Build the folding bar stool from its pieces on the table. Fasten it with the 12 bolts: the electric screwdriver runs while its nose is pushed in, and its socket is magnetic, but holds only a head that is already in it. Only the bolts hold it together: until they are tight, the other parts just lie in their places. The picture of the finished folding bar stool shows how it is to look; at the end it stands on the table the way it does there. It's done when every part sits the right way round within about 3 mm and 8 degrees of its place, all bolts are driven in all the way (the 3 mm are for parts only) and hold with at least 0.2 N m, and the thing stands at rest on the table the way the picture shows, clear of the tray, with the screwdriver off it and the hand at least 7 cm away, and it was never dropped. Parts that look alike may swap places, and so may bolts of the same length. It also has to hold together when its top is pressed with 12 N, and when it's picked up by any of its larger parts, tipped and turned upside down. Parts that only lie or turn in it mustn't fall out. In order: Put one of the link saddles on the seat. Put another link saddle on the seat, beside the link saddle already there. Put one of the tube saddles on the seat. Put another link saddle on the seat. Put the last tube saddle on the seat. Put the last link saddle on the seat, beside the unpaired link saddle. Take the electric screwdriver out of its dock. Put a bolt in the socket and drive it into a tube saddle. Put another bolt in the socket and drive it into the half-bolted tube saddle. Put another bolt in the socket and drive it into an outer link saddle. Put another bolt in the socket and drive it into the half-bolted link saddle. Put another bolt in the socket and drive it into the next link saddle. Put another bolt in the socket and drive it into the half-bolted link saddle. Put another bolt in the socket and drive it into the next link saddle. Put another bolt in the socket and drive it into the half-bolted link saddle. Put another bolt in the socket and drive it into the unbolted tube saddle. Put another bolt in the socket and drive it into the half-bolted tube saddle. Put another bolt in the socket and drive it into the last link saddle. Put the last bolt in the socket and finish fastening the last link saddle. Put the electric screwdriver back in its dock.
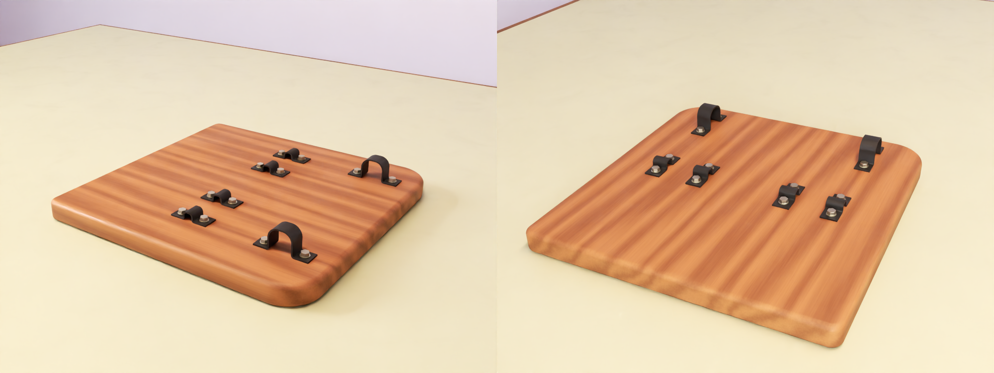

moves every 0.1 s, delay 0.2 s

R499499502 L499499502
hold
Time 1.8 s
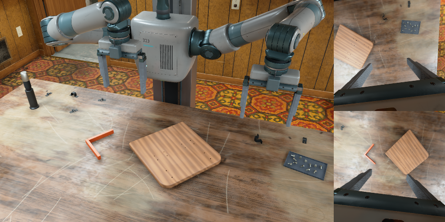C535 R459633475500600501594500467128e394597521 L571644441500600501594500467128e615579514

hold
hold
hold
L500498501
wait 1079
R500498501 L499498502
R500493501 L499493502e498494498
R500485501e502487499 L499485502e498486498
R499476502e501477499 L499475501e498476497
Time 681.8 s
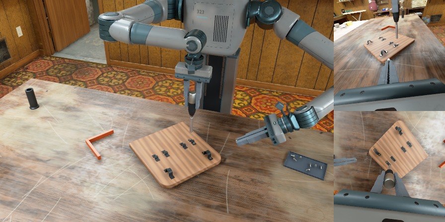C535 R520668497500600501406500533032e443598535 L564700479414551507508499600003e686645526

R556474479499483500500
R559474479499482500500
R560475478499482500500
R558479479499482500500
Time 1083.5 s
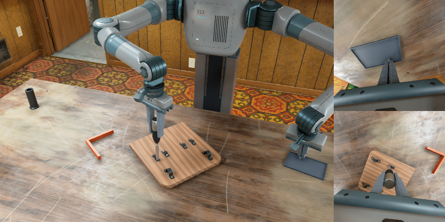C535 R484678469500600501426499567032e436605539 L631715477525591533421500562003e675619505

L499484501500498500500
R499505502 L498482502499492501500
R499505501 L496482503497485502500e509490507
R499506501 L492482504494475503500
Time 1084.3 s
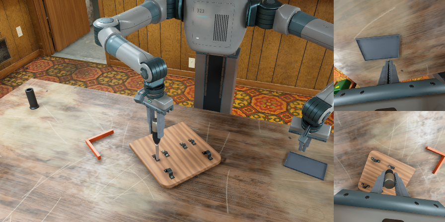C535 R484679469500600501426499567032e437605539 L629707478516593532410500544003e679615508

R499506501 L473491502489456501500
L471493501489456500500
L471495501489456498500e506497505
L470496500489456497500
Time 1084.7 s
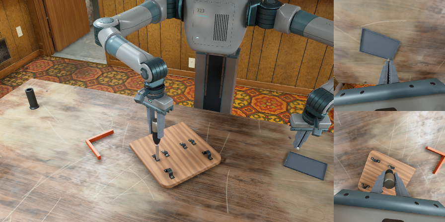C535 R484680469500600501426499567032e436605539 L623703478501597525400501501003e685614514

L470496500490456496500
L470496500490456495500
L471497500491456494500
L472497499492455492500
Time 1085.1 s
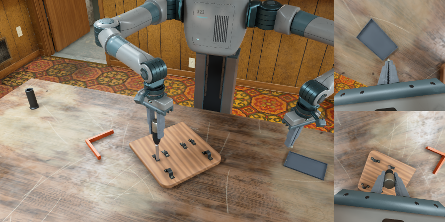C535 R484680469500600501426499567032e437606539 L614702478495599512410501456003e686613515

L473497498493455491500
L474497498494456490500e468502471
L474497498494456490500
L475496497496456489500
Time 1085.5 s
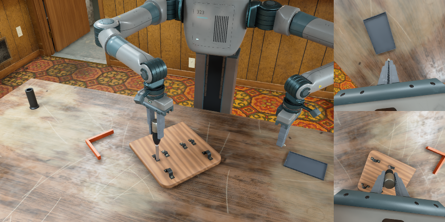C535 R484680469500600501426499567032e437606539 L606702478499600502439501421003e682614510

L476496497497456489500
L476497497499456488500
L476498497500456488500
L477498497501455488500
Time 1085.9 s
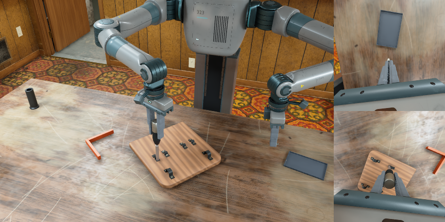C535 R484680469500600501426499567032e437606539 L598701477510599499481501402003e671615501

L477497497502455488500e454504476
L478497498503456489500
L479497499504456489500
L479497500505456490500
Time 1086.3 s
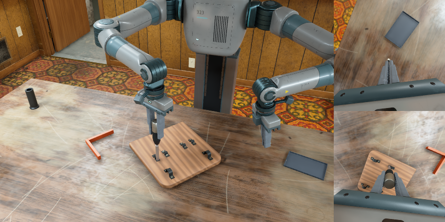C535 R484680469500600501426499567032e437606539 L591701476521597507527501404003e657617493

L479497500506456491500
L479498500508456492500e474507491
L480498501509456493500
L480498501510456495500
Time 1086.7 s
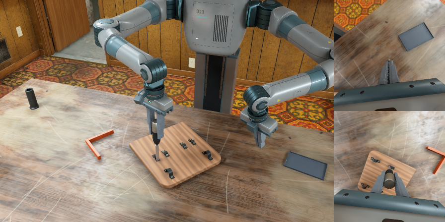C535 R484680469500600501426499567032e437606539 L585700475525594523567500426003e646619489

L481497501510456496500
L482497502510456497500
L482498502511456498500
L484499504511456500500e511510506
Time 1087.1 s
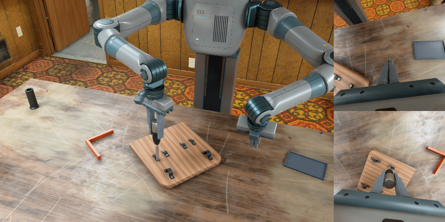C535 R484680469500600501426499567032e437606539 L579700475517589542593500464003e641621487

L485499504511456501500
L485499504511456502500
L486500504511456503500
L486499504511456505500
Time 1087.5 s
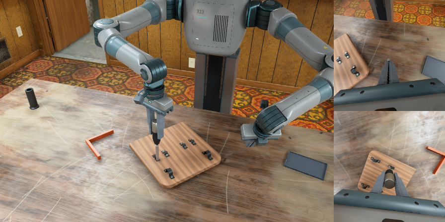C535 R484680469500600501426499567032e437606539 L574699476496584554600500509003e644624489

L488499504510456506500
L488498504509455507500e549508528
L489498504508455508500
L489498504507455510500
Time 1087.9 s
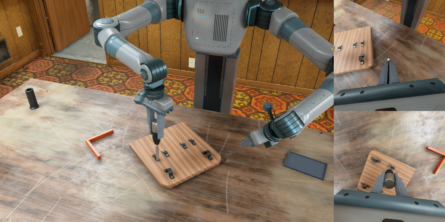C535 R484680469500600501426499567032e437606539 L570700477467577555585499552003e655628494

L490499504506456511500
L491499504505457511500
L492499504504458511500
L493498503503465510500
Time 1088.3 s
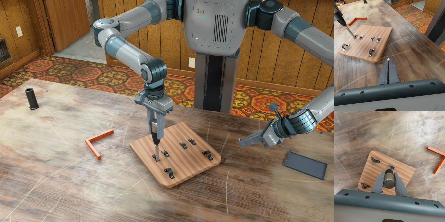C535 R484680469500600501426499567032e437606539 L567700478439569538553499585003e671629505

L494498503502472508500
L495498502501483505500
hold
L497499501
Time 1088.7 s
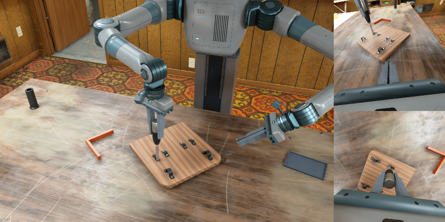C535 R484680469500600501426499567032e437606539 L565700479422561513516499599003e683629515

hold
hold
hold
hold
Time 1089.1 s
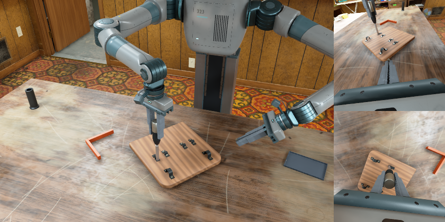C535 R484680469500600501426499567032e437606539 L564700479420559508509499600003e685629517

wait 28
R499501502
R500497502
R500490502
R500483502
R499476502
R499467502
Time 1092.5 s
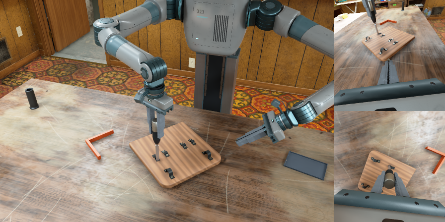C535 R484679469500600501426499567032e436606539 L564700479420560508509499600003e685629517

R499469502
R499475501
R499483501
hold
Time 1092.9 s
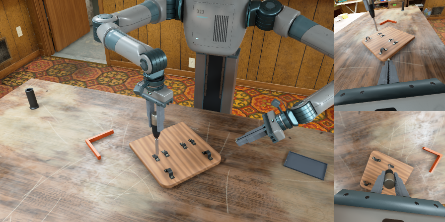C535 R484671469500600501426499567032e436601539 L564700479420559508509499600003e685629517

hold
hold
hold
hold
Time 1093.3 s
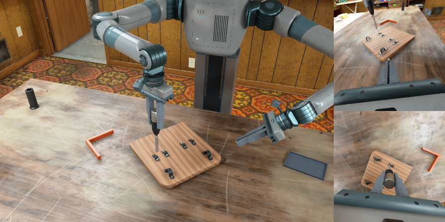C535 R484668469500600501426499567032e436599539 L564700479420559508509499600003e685629517

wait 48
R503497502
R513495504
R528492507500502500500
R545488509500503500500
R559485510500505500500
R568484511500505500500
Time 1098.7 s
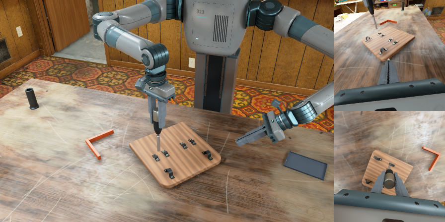C535 R487668469500600501426499567032e437599538 L564700479420560508509499600003e685629517

R573484512500506500500
R575484512500506500500
R576484512499506500500e551488480
R576485511499506499500 Le498498497
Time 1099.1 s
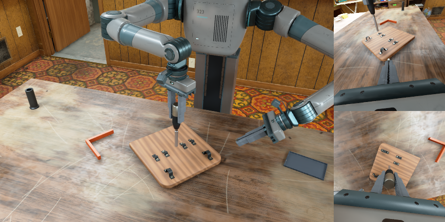C535 R506664472499600501430499571032e447596533 L564700479420560508509499600003e685629517

R576486511499507499500
R575485511500507499500
R574485511500507499500
R571487511500506500500
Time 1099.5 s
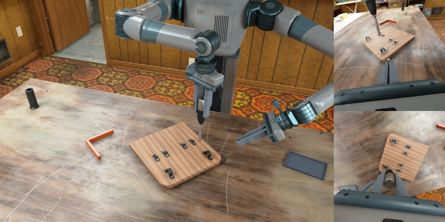C535 R529660474499600501434499575032e462593527 L564700479420559508509499600003e685629517

R565491511499506500500
R555497510499505500500
R543503509
R529507507
